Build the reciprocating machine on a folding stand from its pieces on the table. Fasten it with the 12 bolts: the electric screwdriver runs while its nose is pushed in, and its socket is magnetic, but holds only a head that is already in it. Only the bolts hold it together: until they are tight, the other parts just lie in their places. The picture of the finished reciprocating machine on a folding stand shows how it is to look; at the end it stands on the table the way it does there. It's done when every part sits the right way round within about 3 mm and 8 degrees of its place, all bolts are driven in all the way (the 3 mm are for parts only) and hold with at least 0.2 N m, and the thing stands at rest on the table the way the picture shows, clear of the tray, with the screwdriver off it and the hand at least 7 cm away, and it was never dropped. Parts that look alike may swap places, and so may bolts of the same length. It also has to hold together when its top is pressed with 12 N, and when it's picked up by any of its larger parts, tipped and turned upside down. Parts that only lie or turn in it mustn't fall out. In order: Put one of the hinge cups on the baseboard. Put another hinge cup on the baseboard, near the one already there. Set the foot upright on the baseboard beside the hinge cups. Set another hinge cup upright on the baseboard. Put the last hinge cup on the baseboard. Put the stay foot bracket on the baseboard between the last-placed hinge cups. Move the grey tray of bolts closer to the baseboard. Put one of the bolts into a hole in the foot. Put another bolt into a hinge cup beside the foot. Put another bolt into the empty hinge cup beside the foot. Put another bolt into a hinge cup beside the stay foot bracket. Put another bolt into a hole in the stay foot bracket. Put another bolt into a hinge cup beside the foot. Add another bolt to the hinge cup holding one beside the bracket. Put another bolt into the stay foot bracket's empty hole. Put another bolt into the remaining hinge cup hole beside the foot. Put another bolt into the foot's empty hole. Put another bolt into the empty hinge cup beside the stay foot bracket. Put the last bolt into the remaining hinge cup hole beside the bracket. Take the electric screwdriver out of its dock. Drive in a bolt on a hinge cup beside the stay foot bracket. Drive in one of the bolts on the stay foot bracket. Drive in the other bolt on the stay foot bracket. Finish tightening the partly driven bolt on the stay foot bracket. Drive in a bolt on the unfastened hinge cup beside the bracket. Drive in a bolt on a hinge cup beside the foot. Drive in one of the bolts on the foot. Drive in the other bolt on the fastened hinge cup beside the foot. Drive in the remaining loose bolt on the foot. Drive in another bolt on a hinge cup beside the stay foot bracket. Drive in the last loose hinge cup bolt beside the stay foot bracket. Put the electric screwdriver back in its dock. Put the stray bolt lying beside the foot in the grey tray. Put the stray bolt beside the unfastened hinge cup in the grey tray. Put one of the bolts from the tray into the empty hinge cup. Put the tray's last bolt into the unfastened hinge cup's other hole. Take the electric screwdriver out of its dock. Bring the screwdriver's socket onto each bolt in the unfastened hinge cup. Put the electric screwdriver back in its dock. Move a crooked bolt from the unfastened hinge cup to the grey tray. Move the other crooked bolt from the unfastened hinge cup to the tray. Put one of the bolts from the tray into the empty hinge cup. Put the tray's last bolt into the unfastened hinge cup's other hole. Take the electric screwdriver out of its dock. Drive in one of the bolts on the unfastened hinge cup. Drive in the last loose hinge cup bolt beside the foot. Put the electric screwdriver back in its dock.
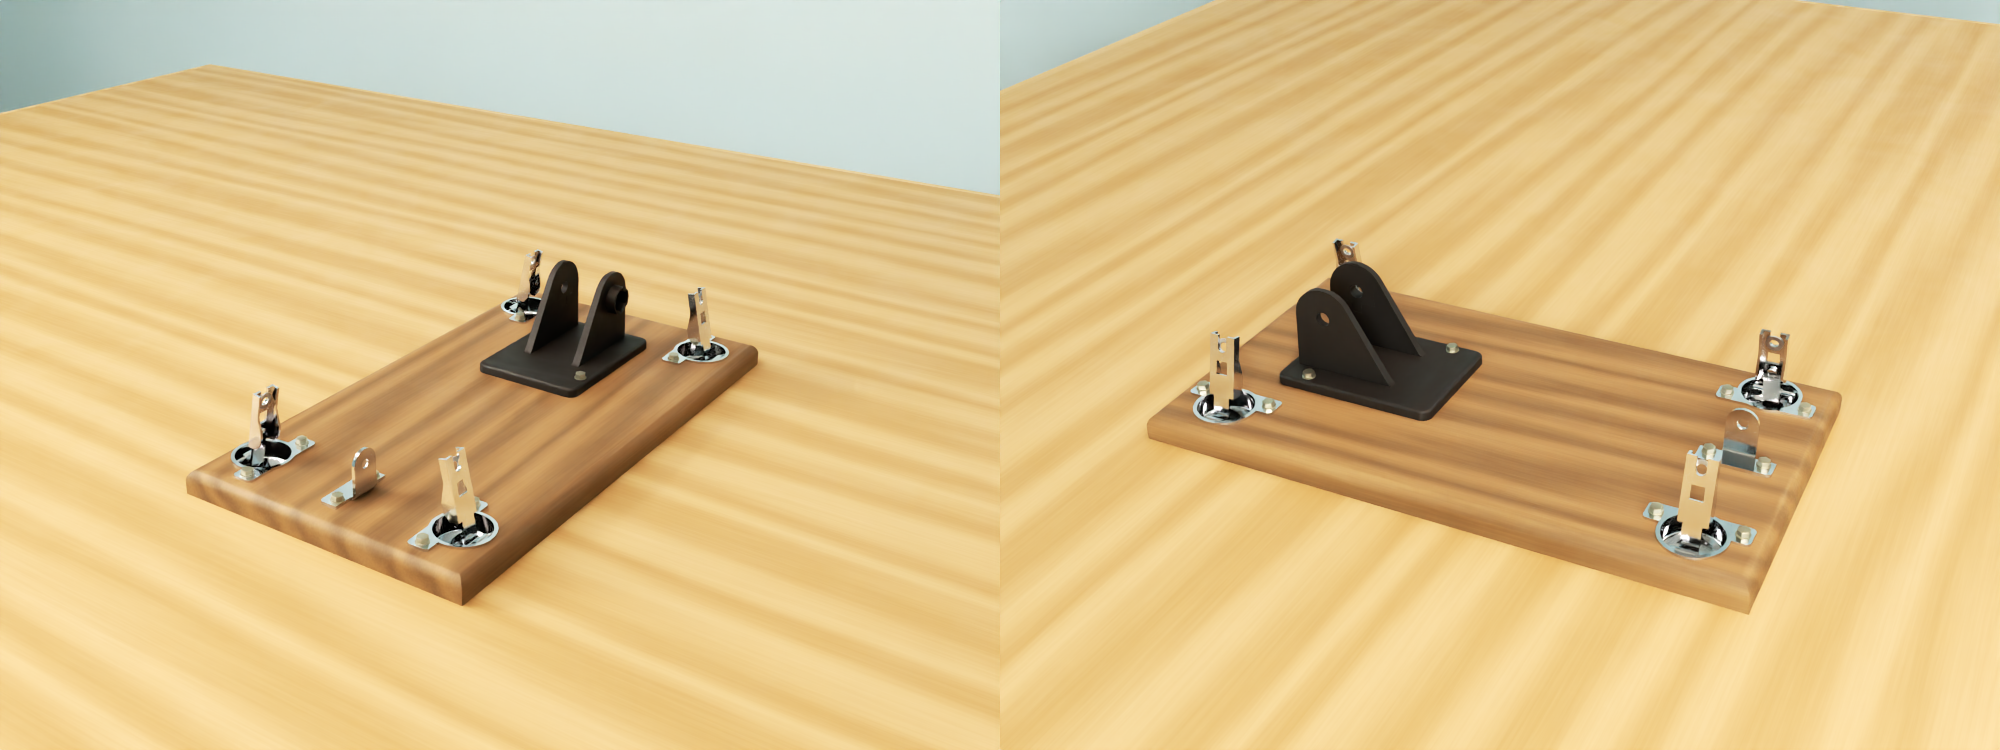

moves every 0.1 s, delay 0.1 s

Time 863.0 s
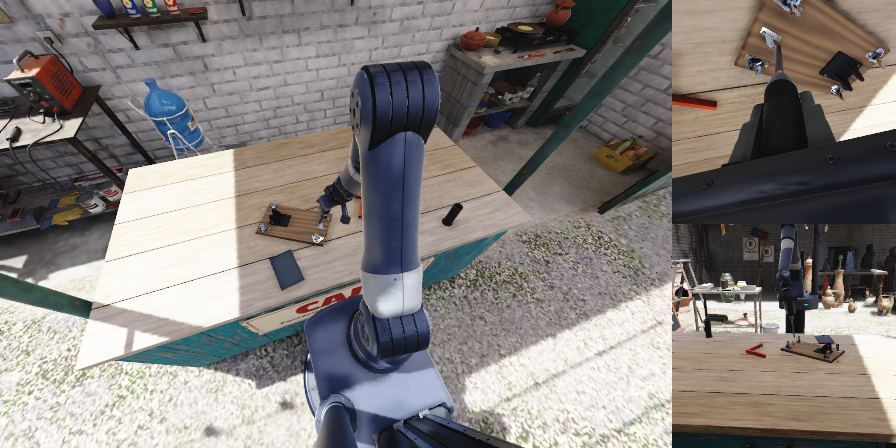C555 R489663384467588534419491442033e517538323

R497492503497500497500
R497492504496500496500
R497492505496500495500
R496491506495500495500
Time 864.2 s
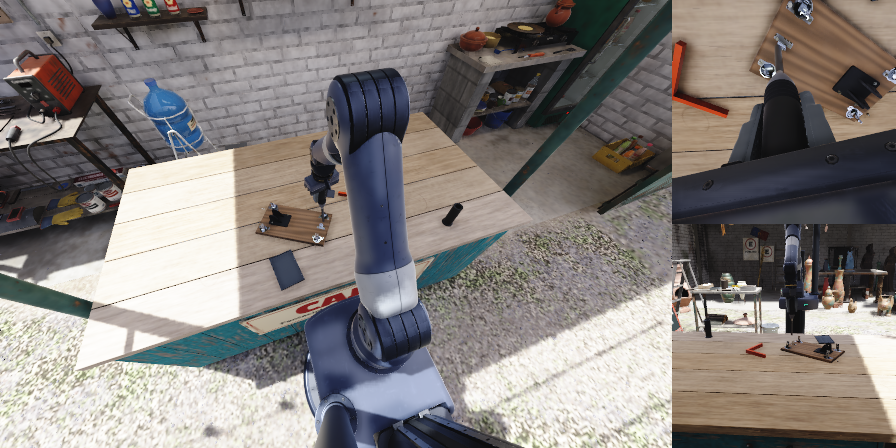C555 R484660391490599513418500442033e510542326

hold
hold
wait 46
R500502499
R499506499
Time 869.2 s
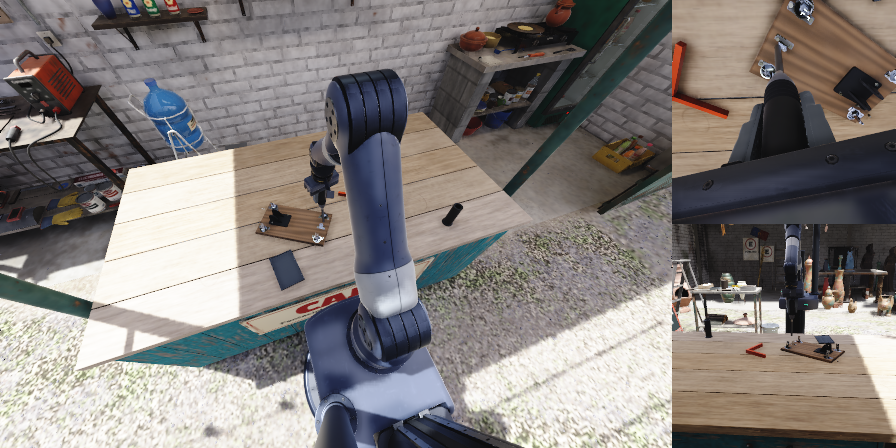C555 R484660391491599513418500443033e510542327

R499510499
R500511499
R500510500
R501510499
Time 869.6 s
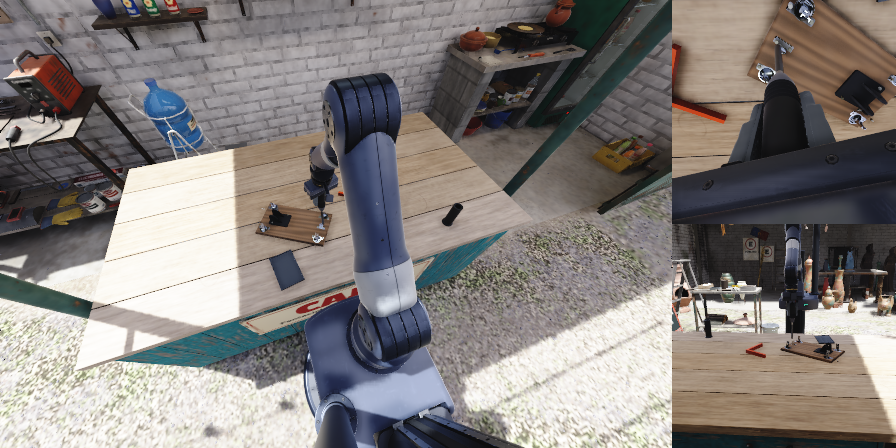C555 R484665391491599513418500443033e508544329

R501508499
R501506499
R501504499
R501503499
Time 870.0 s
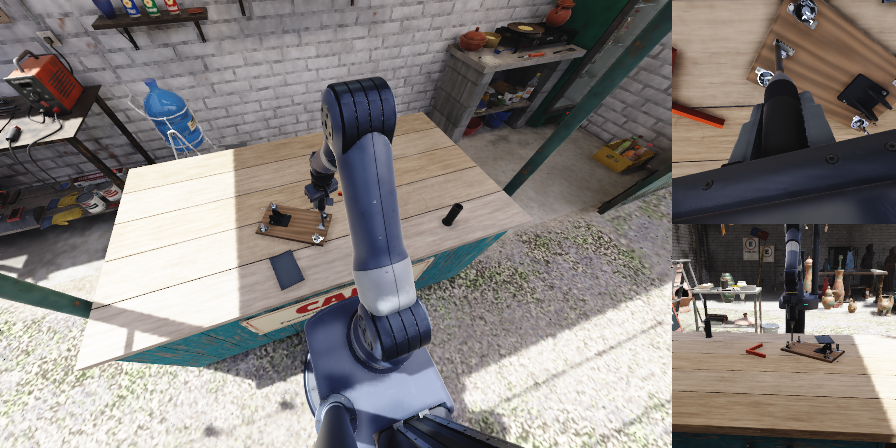C555 R484669391491599513418500443033e508546331

R501502499
R501501499
R501501499
hold
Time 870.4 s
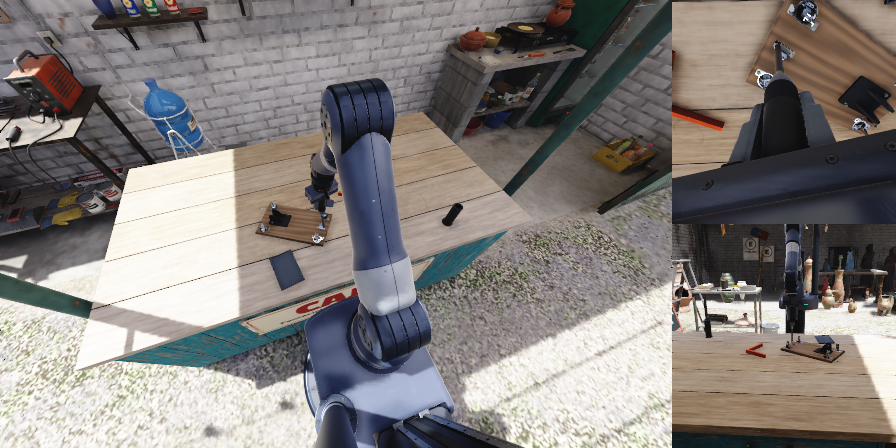C555 R484671391491599513418500443033e507547332

R500500500
R500501499
R501502499
R501502499
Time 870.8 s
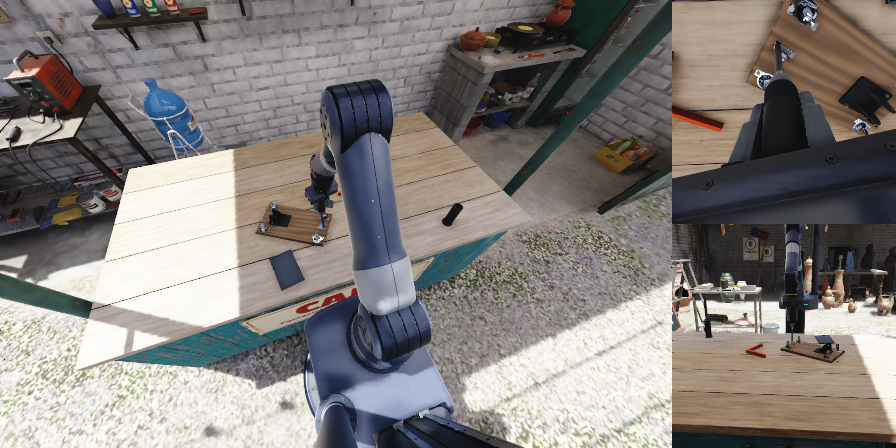C555 R484671391491599514418500443033e507548333

R501503499
R501503499
R501503499
R501503499
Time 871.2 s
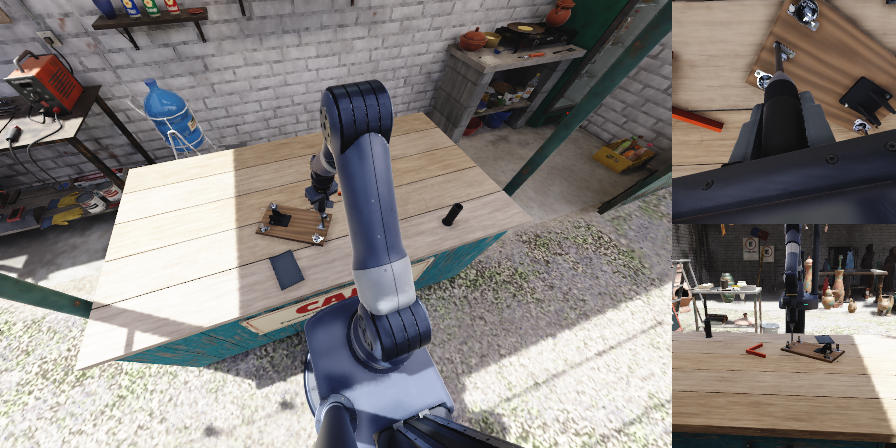C555 R484672391491599513418500443033e507548333

R501503499
hold
hold
R502503498
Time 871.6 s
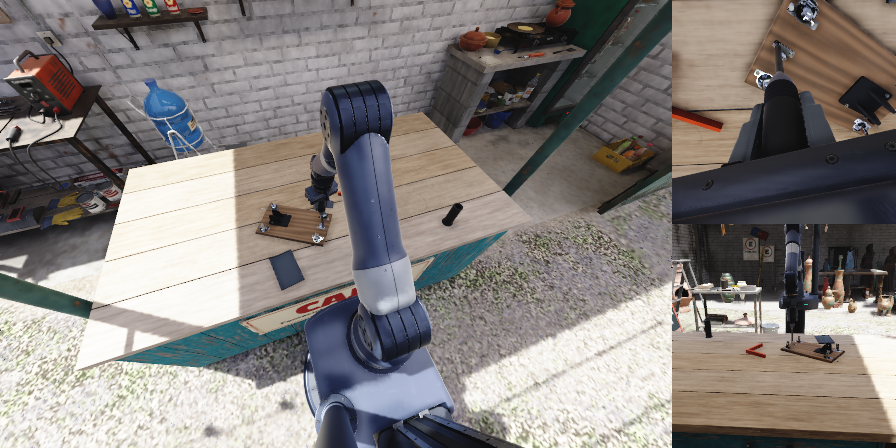C555 R483672391490599514418500442033e507548333

hold
hold
hold
hold
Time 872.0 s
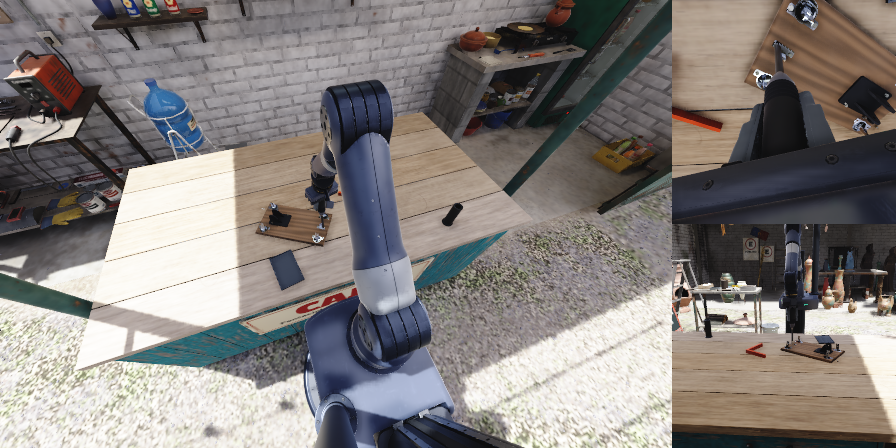C555 R484672391490598514418500443033e507548333

hold
hold
hold
hold
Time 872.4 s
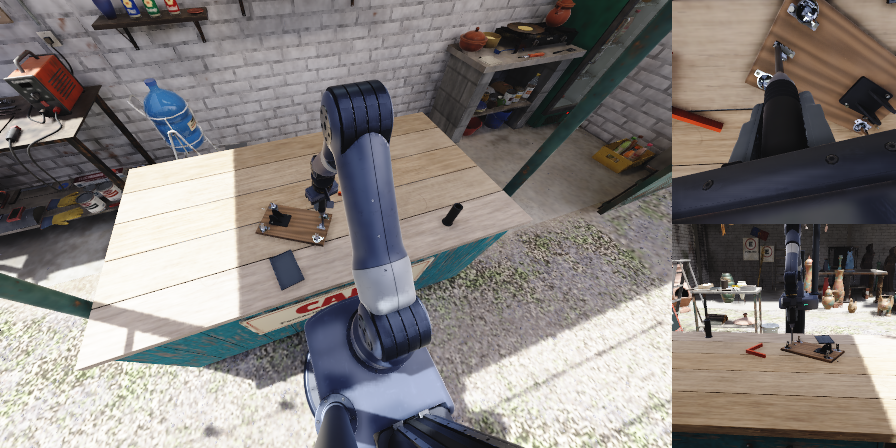C555 R484672391490599514418500442033e507548333

hold
hold
R502502499
R501499499
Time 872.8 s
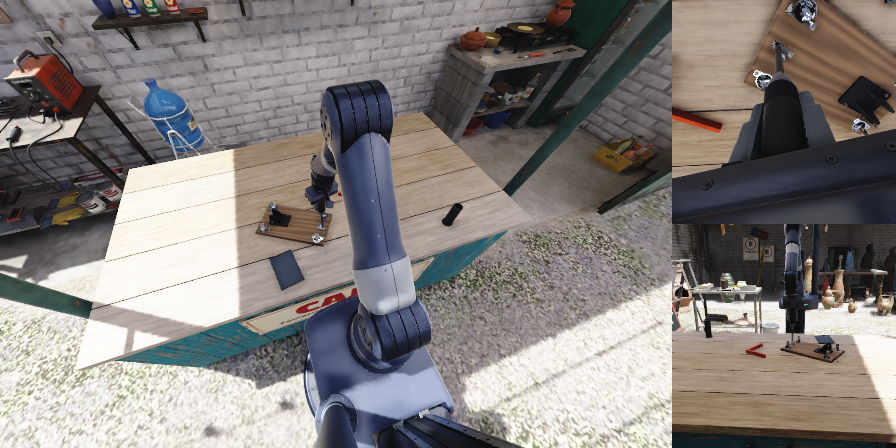C555 R483672391489598514418499443032e507548333

R501497499
R501496499
R501495499
R501493499
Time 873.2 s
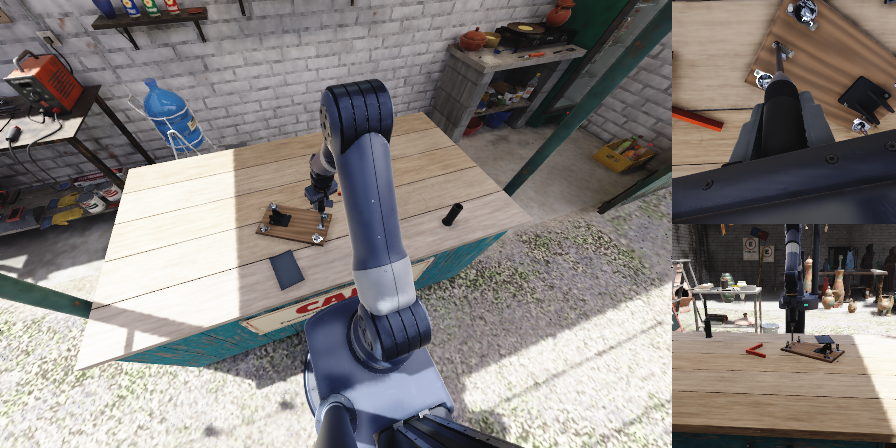C555 R483671391491599513418500443032e507547333

R501492499
R501489499
R501487499501500501500
R502484499
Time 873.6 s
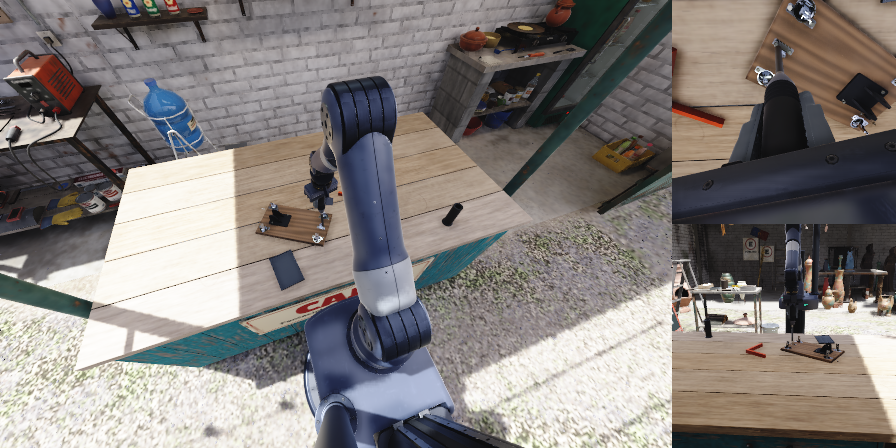C555 R483667391490599514418500443032e508546331

R503483499502500501500
R502485498502500501500
R501490498501500501500
R501495499
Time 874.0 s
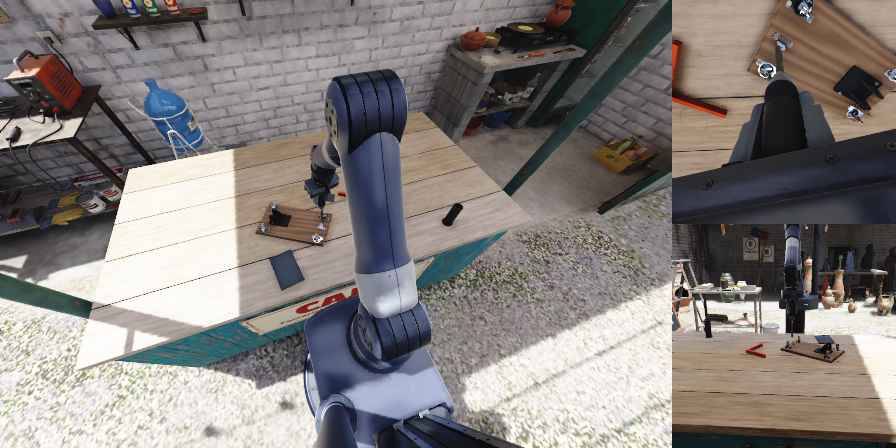C555 R484661391489598516418500442032e509542327

hold
hold
hold
hold
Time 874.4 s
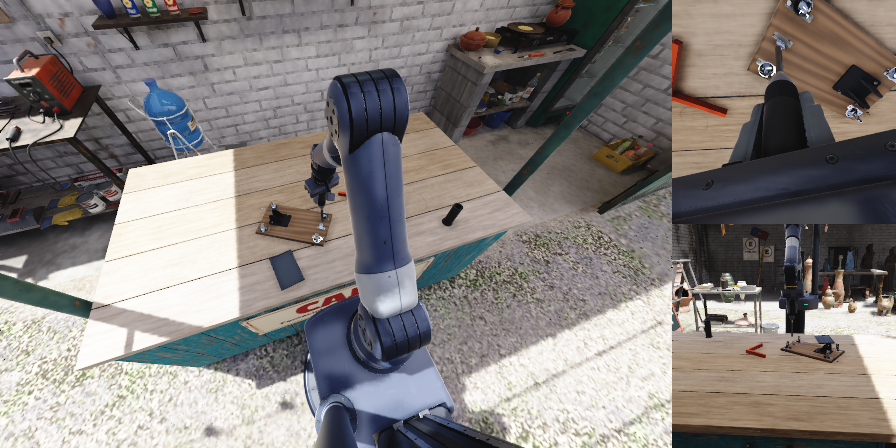C555 R484661391489598516418500442032e510542326

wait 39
R501500499
R502503497
R502506497
R502509498
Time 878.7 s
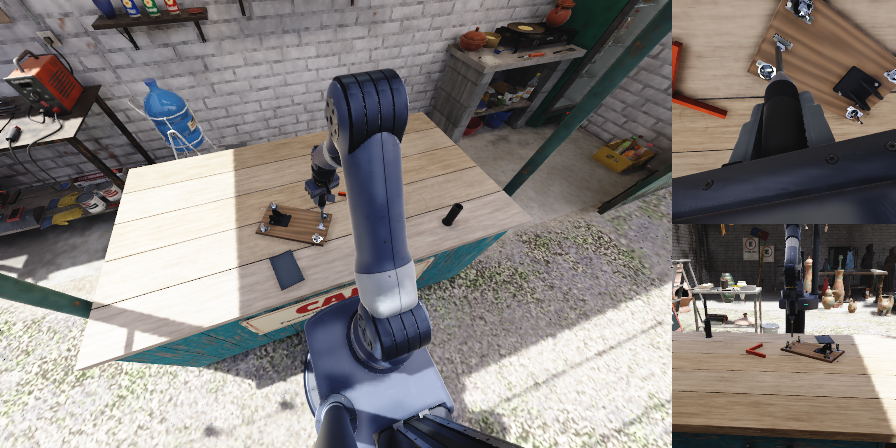C555 R484662390489598516418500442032e510542327

R502511499
R501510499
R500508499
R500506499
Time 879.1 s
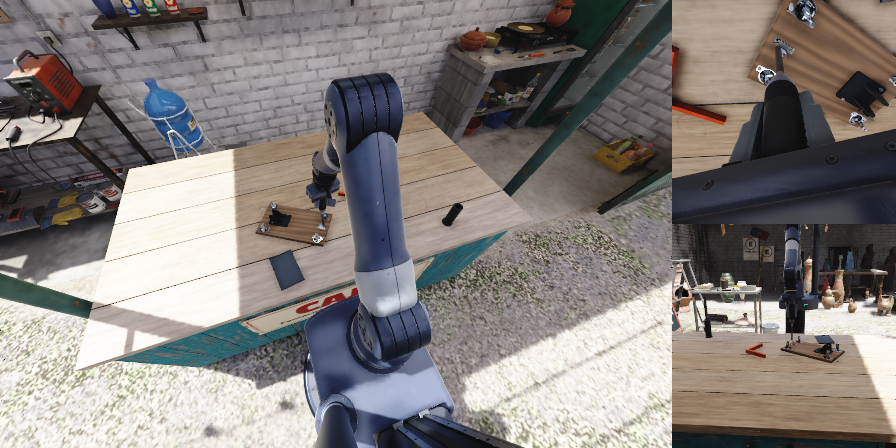C555 R485667390489598516418500442032e509544329

R501505499
R501503499
R501502499
R501501499
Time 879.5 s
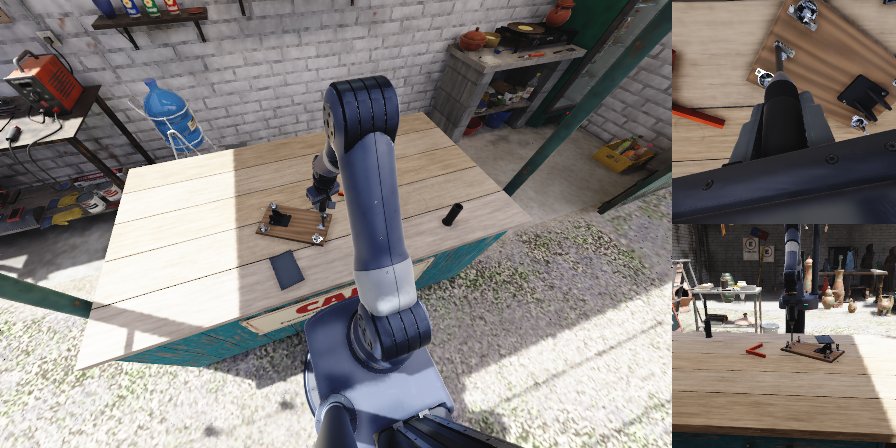C555 R485670390489598516418500442032e508546331

R501501499
R501501499
R501501499
R501500500
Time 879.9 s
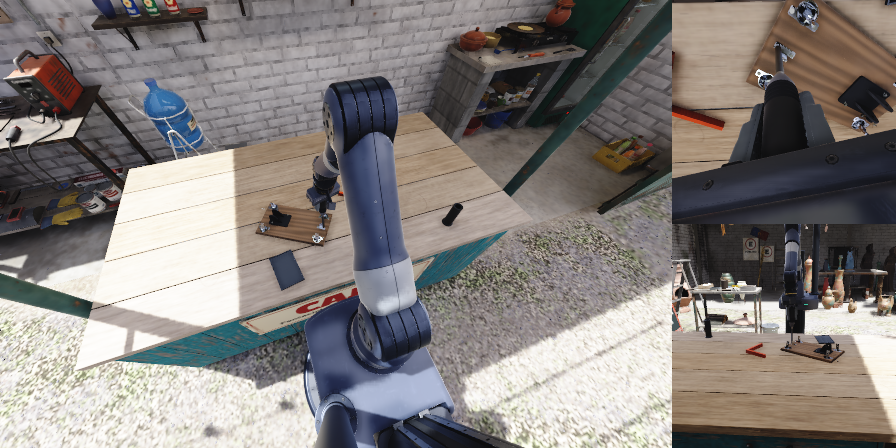C555 R485671390489598516418500442032e508546331

hold
R501498499
R501498498
R500499498
